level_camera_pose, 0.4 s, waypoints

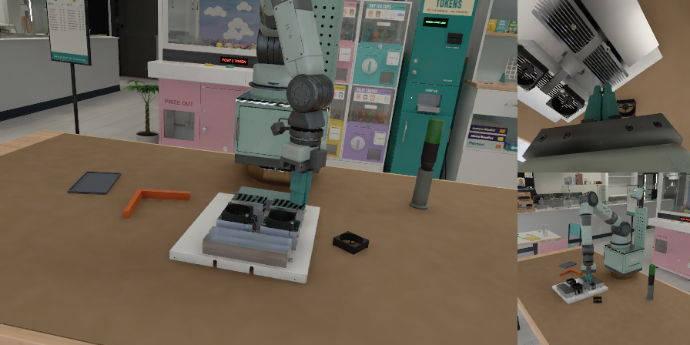R 110 340 828, 0 100 0, 66 0 75, 6. Camera 428, 2 33 94, 100 -7 0
R528585457500600500566500575006

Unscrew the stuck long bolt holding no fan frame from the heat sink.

R527585457500600500491500600000
